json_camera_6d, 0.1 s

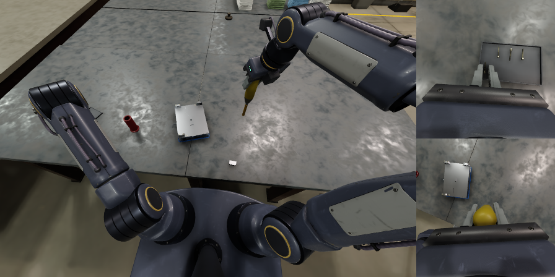R 146 -186 519, -16 15 98, 92 -33 20, 34. L -687 -66 820, -58 23 78, 44 -72 54, 12. Base. Camera 691, 0 -51 -86
{"right": {"position": [0.146, -0.186, 0.519], "rotation": [-0.348, -0.934, 0.085, 0.924, -0.326, 0.199], "gripper": 0.034}, "left": {"position": [-0.687, -0.066, 0.820], "rotation": [-0.683, -0.656, -0.321, 0.438, -0.720, 0.538], "gripper": 0.012}, "base": [0.000, 0.000, 0.000]}

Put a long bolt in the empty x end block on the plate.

{"right": {"position": [0.146, -0.186, 0.518], "rotation": [-0.347, -0.934, 0.085, 0.924, -0.326, 0.199], "gripper": 0.000}, "left": {"position": [-0.687, -0.066, 0.821], "rotation": [-0.682, -0.658, -0.319, 0.442, -0.719, 0.537], "gripper": 0.000}, "base": [0.000, 0.000, 0.000]}
